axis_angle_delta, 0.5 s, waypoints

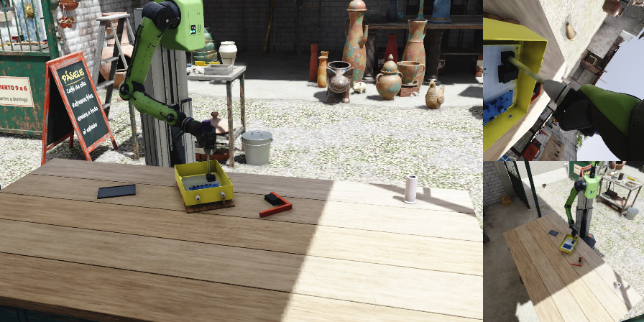R 497 -333 954, 80 -58 -14, 56 81 -17, 0, tips 37 65 101, 20 35 71, 6 34 70, -9 30 67. Base. Camera 1752 -1646 1590, -60 71 -37, 77 63 -3

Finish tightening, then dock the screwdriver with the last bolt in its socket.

position: 0.2 -0.1 -0.4; rotation: -0.13 0.85 -0.51 0.4; thumb: -0.3 0.5 -0.3; index: 0.3 1.0 -1.8; middle: -0.1 0.8 -1.4; ring: -0.1 1.2 -1.5
base: 0.0 0.0 0.0
